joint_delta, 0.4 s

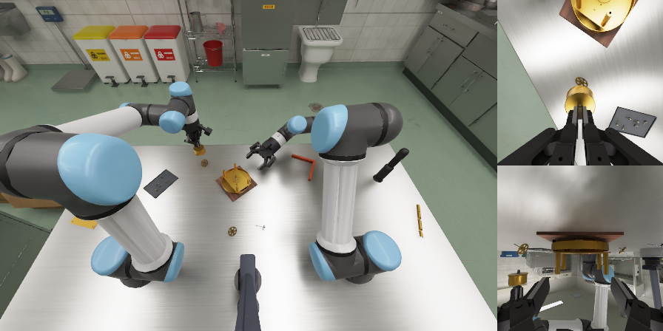R joints 7 36 95 77 36 30, 508 -37 84, -57 75 -35, -79 -61 0, 85. L joints 5 9 107 116 90 74, 564 239 171, 0 0 -100, -93 36 0, 5. Camera -86 -1 856, 60 -1 -80, -2 -100 0

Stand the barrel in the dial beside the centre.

R500500500501500500500 L597473518488497471496
